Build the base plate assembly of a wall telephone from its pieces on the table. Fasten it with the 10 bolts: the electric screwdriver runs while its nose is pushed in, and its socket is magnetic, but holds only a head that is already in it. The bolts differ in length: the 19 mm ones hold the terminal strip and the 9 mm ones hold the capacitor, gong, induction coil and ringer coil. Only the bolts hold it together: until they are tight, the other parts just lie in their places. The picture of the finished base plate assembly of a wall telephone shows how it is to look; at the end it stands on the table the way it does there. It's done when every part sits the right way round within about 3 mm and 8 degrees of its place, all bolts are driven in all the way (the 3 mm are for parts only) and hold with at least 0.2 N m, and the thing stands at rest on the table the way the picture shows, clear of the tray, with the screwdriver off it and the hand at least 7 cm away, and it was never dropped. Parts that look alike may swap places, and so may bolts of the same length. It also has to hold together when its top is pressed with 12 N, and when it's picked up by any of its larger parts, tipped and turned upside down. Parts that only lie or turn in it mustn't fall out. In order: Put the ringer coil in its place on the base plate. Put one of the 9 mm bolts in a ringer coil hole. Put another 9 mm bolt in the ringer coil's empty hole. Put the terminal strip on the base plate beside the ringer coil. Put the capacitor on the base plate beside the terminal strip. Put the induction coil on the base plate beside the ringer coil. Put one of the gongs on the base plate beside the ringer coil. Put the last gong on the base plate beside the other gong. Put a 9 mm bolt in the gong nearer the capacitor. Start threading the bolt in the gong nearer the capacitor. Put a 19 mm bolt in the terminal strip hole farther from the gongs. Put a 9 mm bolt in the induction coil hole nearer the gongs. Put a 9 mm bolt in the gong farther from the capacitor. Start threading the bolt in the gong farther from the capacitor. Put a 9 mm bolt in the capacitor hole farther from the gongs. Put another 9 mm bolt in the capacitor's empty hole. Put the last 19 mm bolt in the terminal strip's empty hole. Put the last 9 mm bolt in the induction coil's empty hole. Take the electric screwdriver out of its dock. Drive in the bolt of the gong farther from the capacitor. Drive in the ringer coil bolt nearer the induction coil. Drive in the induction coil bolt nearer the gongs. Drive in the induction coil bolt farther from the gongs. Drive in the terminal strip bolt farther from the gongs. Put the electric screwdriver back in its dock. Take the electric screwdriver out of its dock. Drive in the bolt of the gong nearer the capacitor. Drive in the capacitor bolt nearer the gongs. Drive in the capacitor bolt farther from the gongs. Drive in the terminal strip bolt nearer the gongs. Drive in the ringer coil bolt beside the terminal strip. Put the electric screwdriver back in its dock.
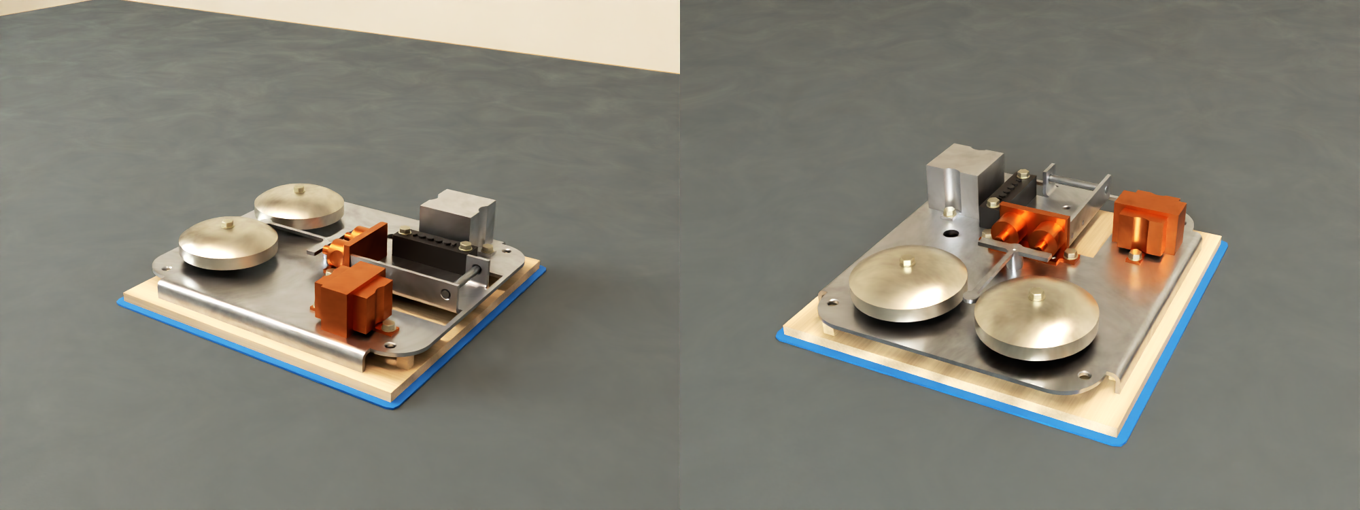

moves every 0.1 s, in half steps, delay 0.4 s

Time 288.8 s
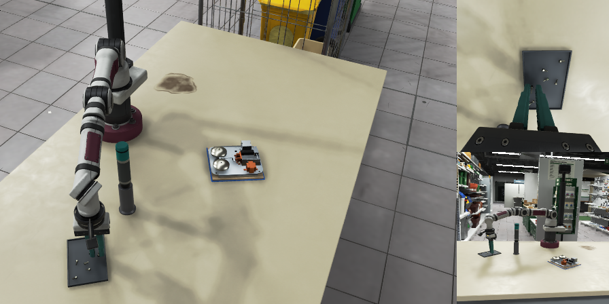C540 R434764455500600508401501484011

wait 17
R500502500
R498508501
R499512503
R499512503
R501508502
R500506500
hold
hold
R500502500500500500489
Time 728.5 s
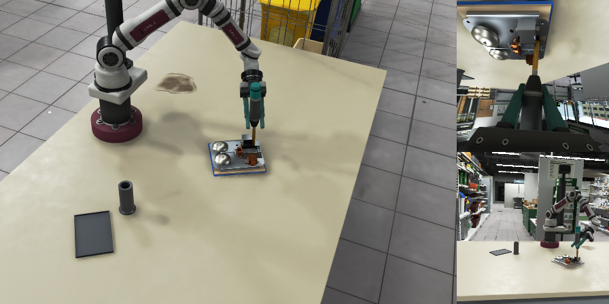C540 R538736559507559419600495505033

R512500503496500511500
R510498507491496509500
R505494511487492506500
R500492515486492502500
R493492514487496495500
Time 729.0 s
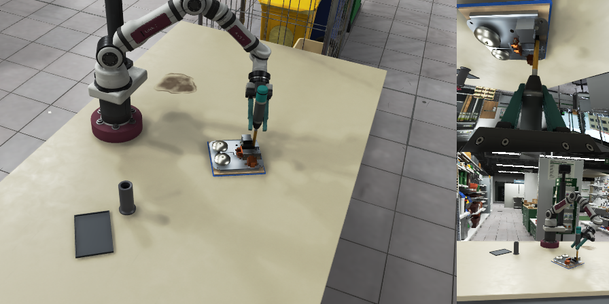C540 R540736558498563422600504500033

R489492509491498491500
R486496504497502488500
R484498498501506488500
R485500496506508489500
R487504490509506490500
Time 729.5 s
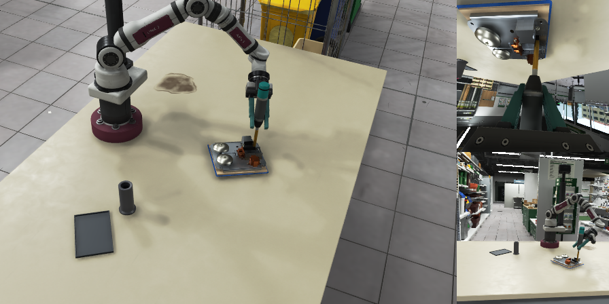C540 R541736561502553415600504505033

R494504485511504491500
R500506485512502497500
R507506486512496501500
R510508489511494506500
R514506496509494511500
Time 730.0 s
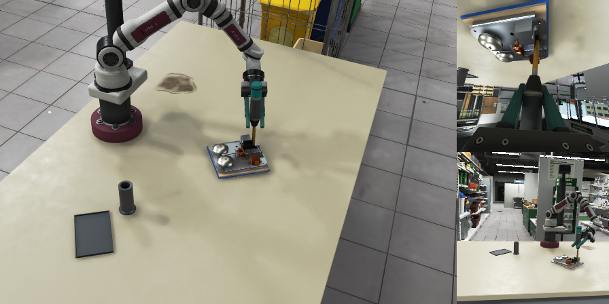C540 R538736560504557418600495502033

R515504500502494510500
R512500503495496509500
R508498508491502510500
R503496512486504508500
R498494514485504500500
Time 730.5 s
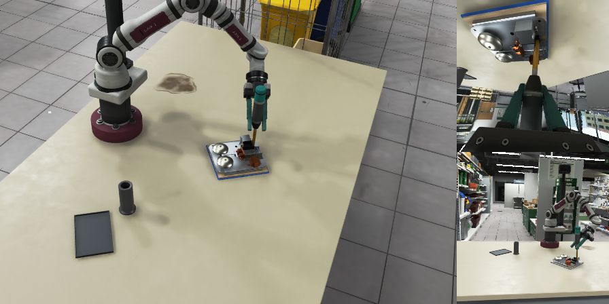C540 R539736558501563423600503504033

R492492512486504493500
R489492509491502489500
R486496504494500487500
R485498500500498489500
R487500495506496489500
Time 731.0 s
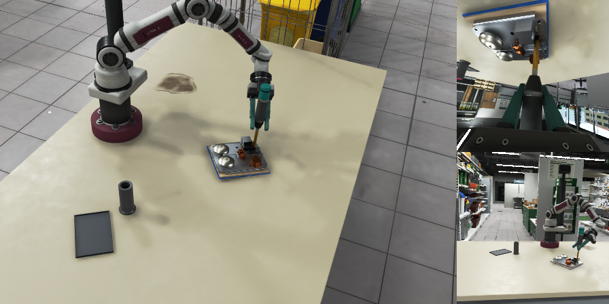C540 R541736560498555417600507502033

R491504489511494491500
R494506485512498492500
R498506486512502497500
R502506486511504504500
R509506490511504506500
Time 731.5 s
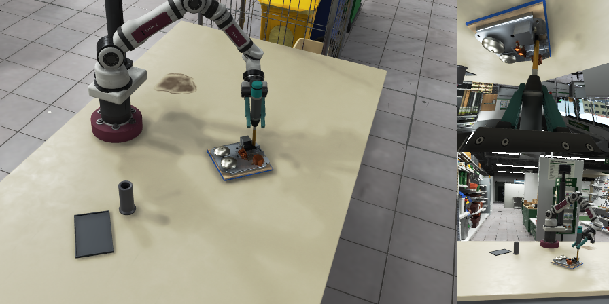C540 R538735561506555417600496504033

R511506495509506509500
R511504500503504512500
R511500506498500510500
R509498509492496508500
R502496510488494503500
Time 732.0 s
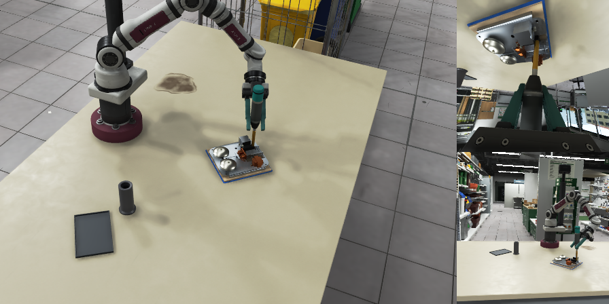C540 R538736558502562422600500503033

R498494510489496496500
R492492508493500494500
R491492504496502495500
R491494500500504496500
R495496498503504497500
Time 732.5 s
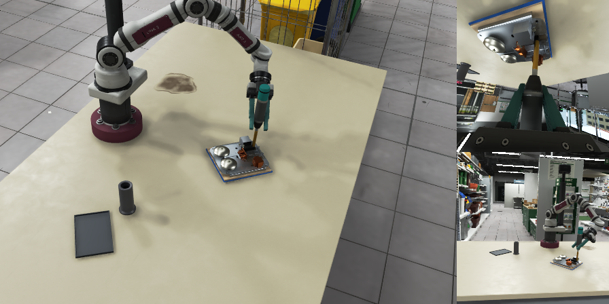C540 R540736559498558418600506502033

R498498496503504501500
R501498497501502502500
hold
R500498500500500500500
hold
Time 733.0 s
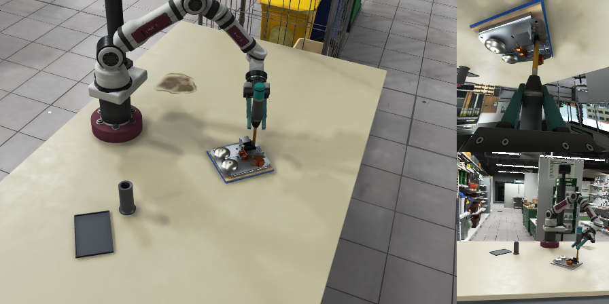C540 R539736560501557418600500501033

R500496500
hold
hold
hold
hold
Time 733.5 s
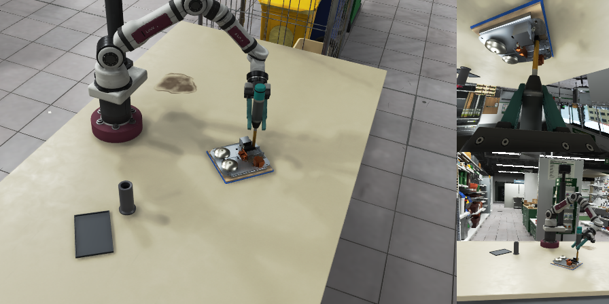C540 R539736559500558419600501500033

hold
hold
hold
hold
hold
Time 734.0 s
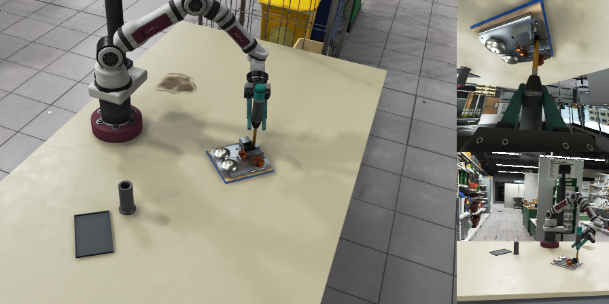C540 R539736559499558419600501500033

hold
hold
hold
hold
hold
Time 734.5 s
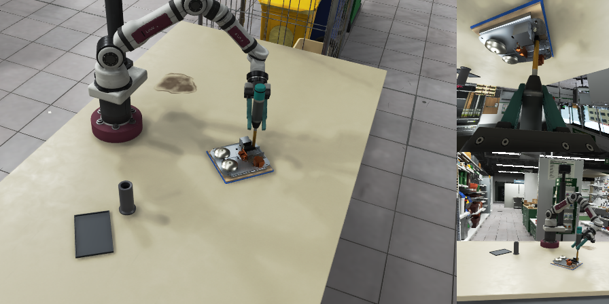C540 R539736559499558419600501500033

hold
hold
hold
hold
hold
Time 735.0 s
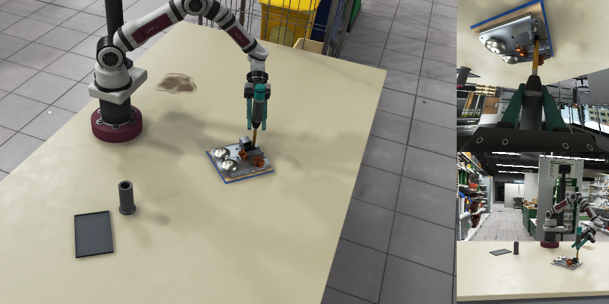C540 R539736559499558419600501500033

hold
hold
hold
hold
hold
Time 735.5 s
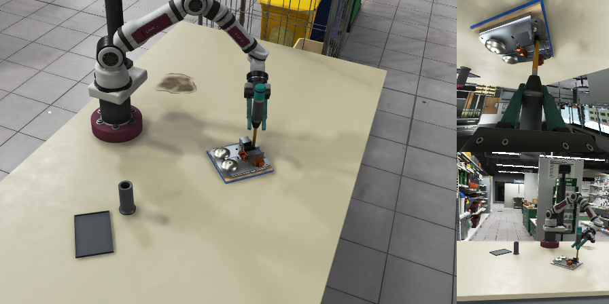C540 R539736559500558419600501500033

hold
hold
hold
hold
hold
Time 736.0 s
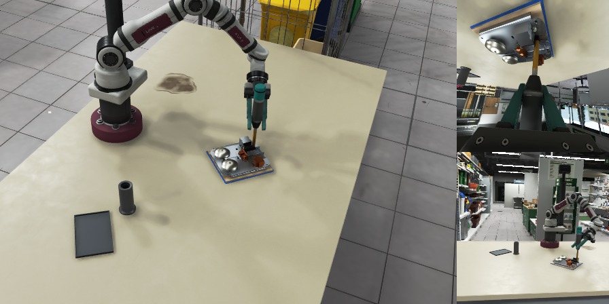C540 R539736559499558419600501500033

hold
hold
hold
hold
hold
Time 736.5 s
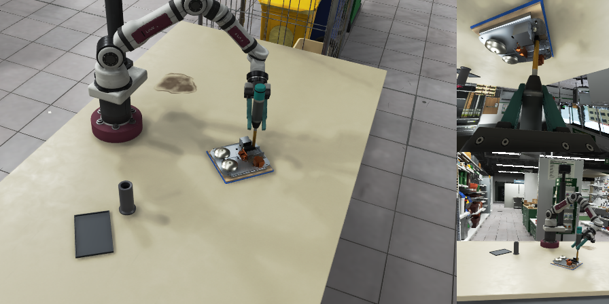C540 R539736559500558419600501500033

hold
hold
hold
hold
hold
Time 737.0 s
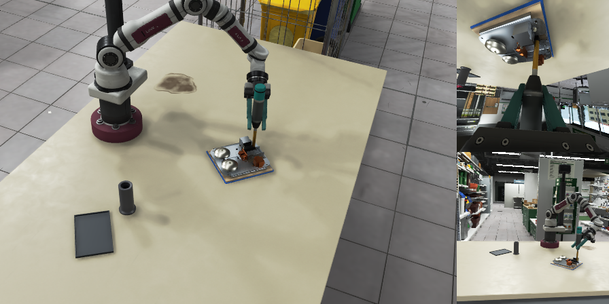C540 R539736559499558419600501500033

hold
hold
hold
hold
hold
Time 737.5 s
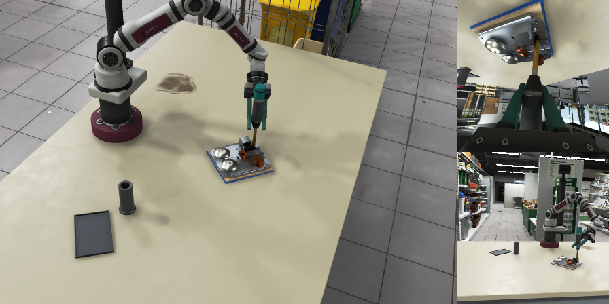C540 R539736559500558419600501500033

hold
hold
hold
hold
hold
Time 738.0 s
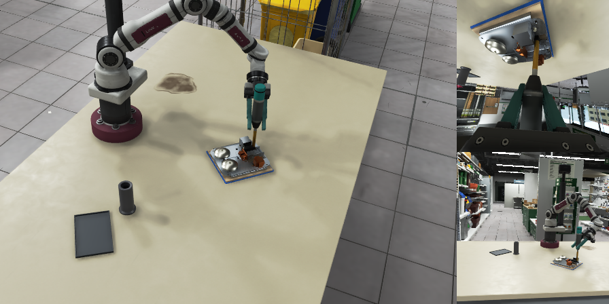C540 R539736559500558419600501500033

hold
hold
hold
hold
hold
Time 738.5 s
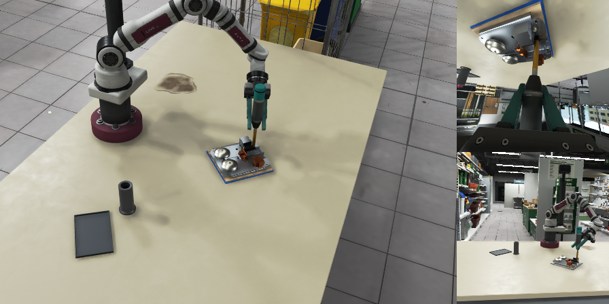C540 R539736559500558419600501500033

hold
hold
hold
hold
hold
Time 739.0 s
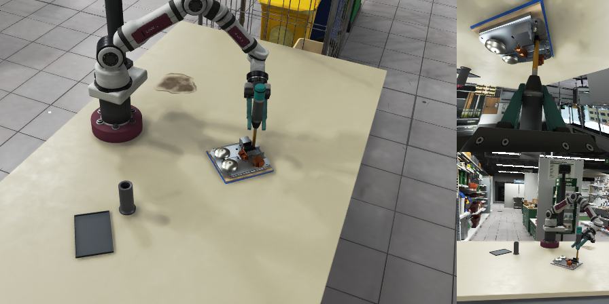C540 R539736559499558419600501500033

hold
hold
hold
hold
hold
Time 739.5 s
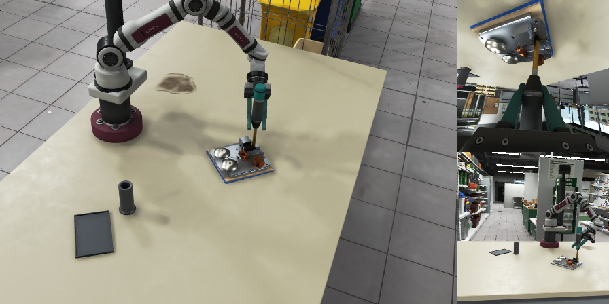C540 R539736559499558419600501500033

hold
hold
hold
hold
hold
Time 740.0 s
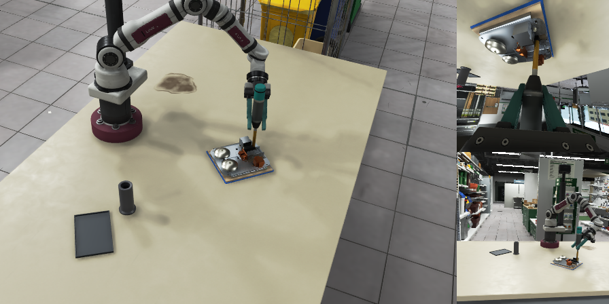C540 R539736559499558419600501500033

hold
hold
hold
hold
hold
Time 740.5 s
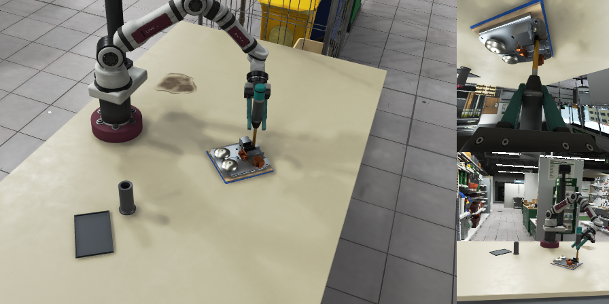C540 R539736559500558419600501500033

hold
hold
hold
hold
hold
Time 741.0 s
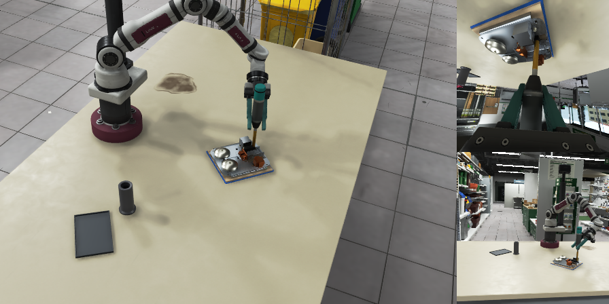C540 R539736559499558419600501500033

hold
hold
hold
hold
hold
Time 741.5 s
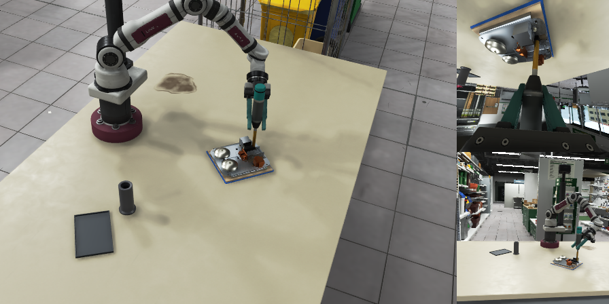C540 R539736559500558419600501500033

hold
hold
hold
hold
hold
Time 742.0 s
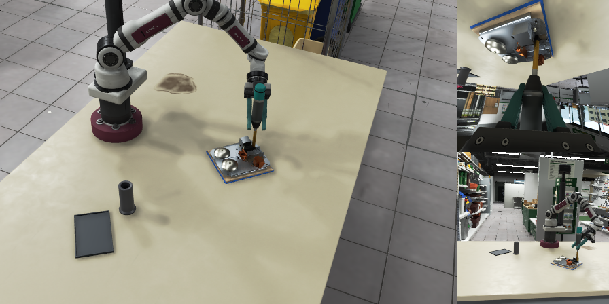C540 R539736559500558419600501500033

hold
hold
hold
hold
hold
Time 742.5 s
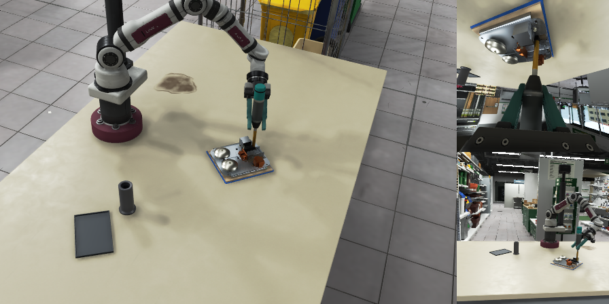C540 R539736559500558419600501500033

hold
hold
hold
hold
hold
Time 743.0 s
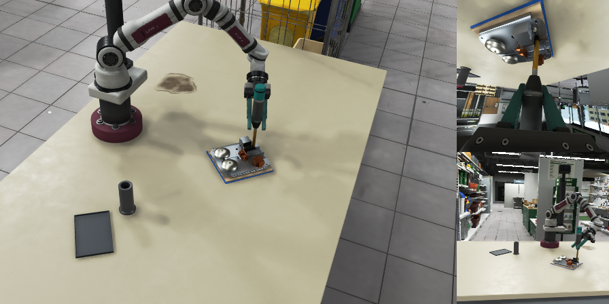C540 R539736559499558419600501500033

hold
hold
hold
hold
hold
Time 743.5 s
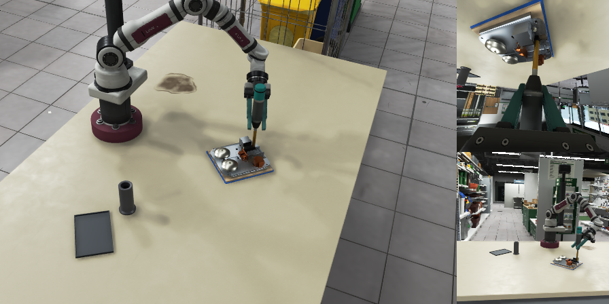C540 R539736559499558419600501500033

hold
hold
hold
hold
hold
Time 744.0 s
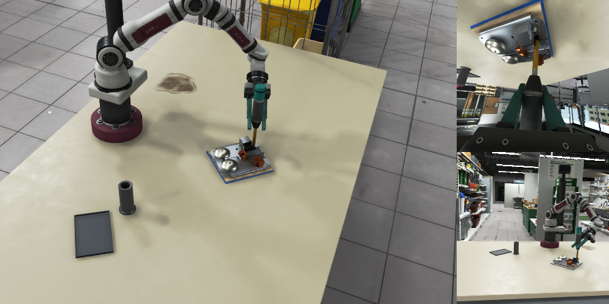C540 R539736559500558419600501500033

hold
hold
hold
hold
hold
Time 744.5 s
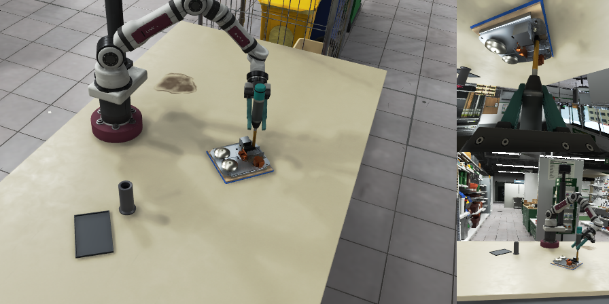C540 R539736559500558419600501500033

hold
hold
hold
hold
hold
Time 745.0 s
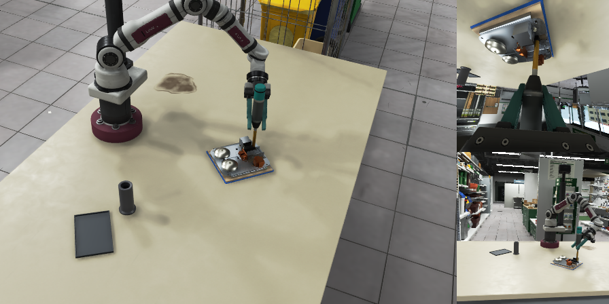C540 R539736559499558419600501500033

hold
hold
hold
hold
hold
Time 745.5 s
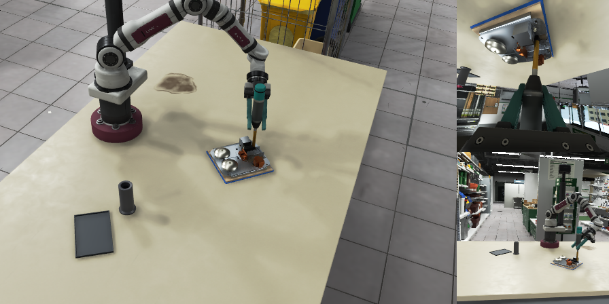C540 R539736559500558419600501500033

hold
hold
hold
hold
hold
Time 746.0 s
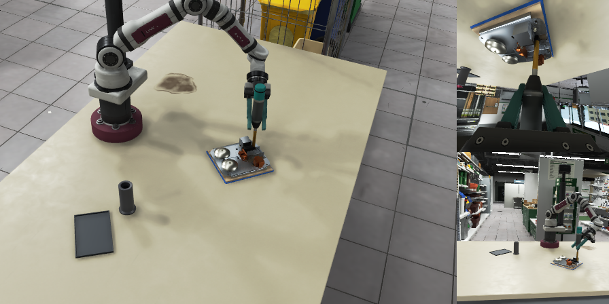C540 R539736559500558419600501500033

hold
hold
hold
hold
hold
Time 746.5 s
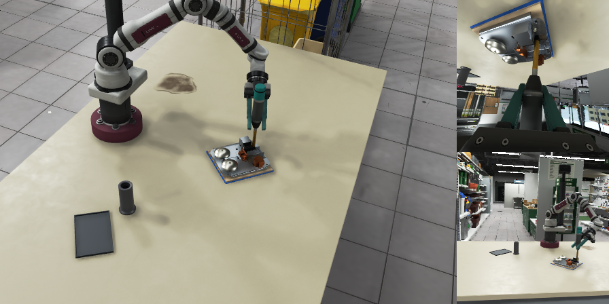C540 R539736559499558419600501500033

hold
hold
hold
hold
hold
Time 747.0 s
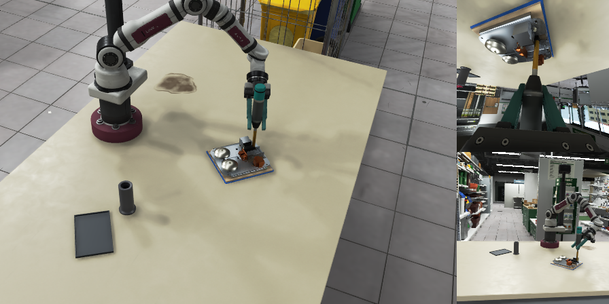C540 R539736559500558419600501500033

hold
hold
hold
hold
hold
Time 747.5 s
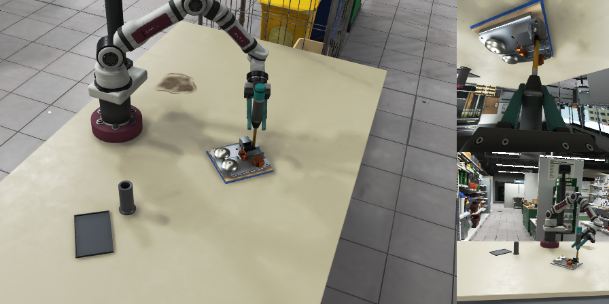C540 R539736559500558419600501500033

hold
hold
hold
hold
hold
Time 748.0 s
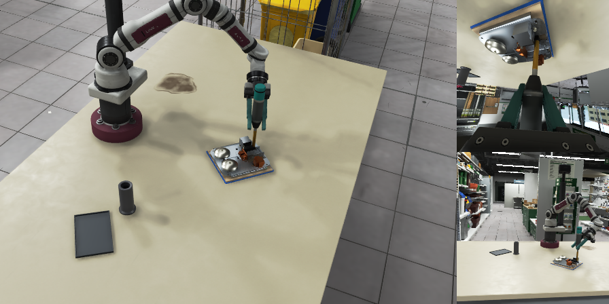C540 R539736559500558419600501500033

hold
hold
hold
hold
hold
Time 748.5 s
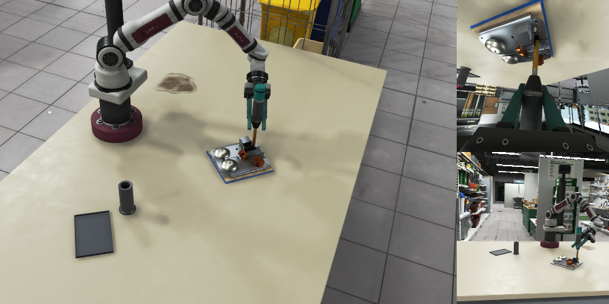C540 R539736559499558419600501500033

hold
hold
hold
hold
hold
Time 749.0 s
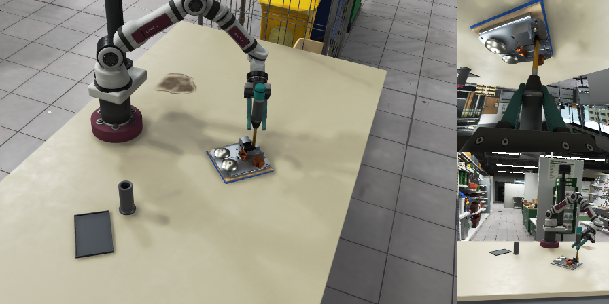C540 R539736559499558419600501500033

hold
hold
hold
hold
hold
